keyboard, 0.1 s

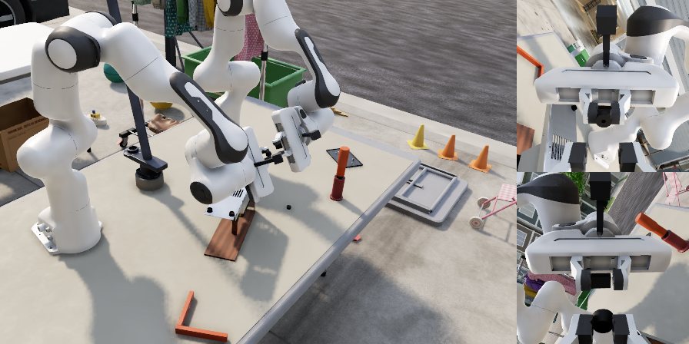R 66 708 1230, 60 4 80, 39 86 -33, 14. L 105 707 1276, -59 1 -80, -41 -87 29, 24. Camera 1012, 3 53 85, 100 -6 0

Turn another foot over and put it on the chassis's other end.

R> a5 f3 w5 k3 j2 x14 L> d9 w13 i2 l2
